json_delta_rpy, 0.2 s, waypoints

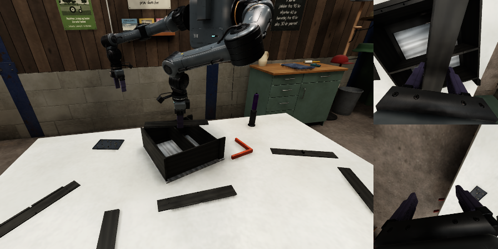R 403 -467 246, 0 0 -100, 0 100 0, 94. L 345 93 184, -5 -9 -99, -58 -81 10, 53. Base. Camera 822 723 581, -56 -68 -46, -77 64 -2

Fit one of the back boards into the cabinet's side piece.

{"right": {"position": {"x": 0.2, "y": -0.1, "z": -0.2}}, "left": {"position": {"x": -18.6, "y": -45.4, "z": -2.7}, "rotation": {"roll": -0.4, "pitch": 2.0, "yaw": 12.5}, "grip": 0.44}}
